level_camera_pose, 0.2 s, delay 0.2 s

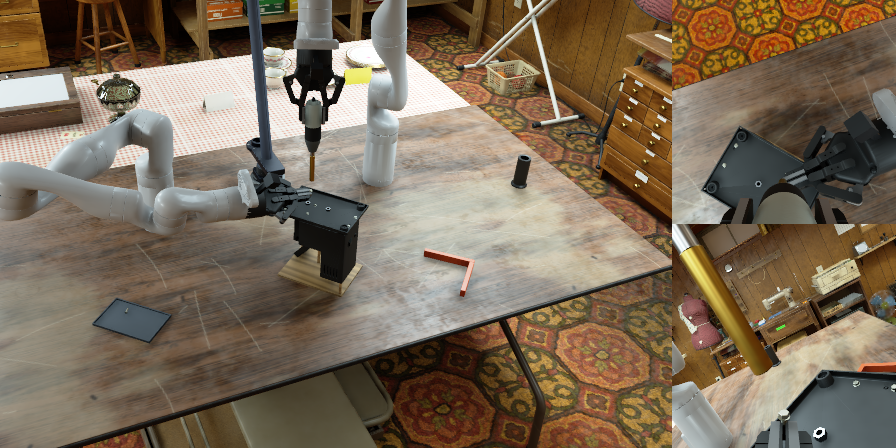R -34 968 1455, 88 12 46, 36 47 -81, 2. L -11 755 1455, 3 95 -30, -100 0 -8, 36. Camera 1211, 3 58 81, 100 -5 0
R491742614588512546536547419002 L497689614503595470400500492036

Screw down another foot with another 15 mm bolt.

R491742614588512546536547419000 L497691615503595470400500492000
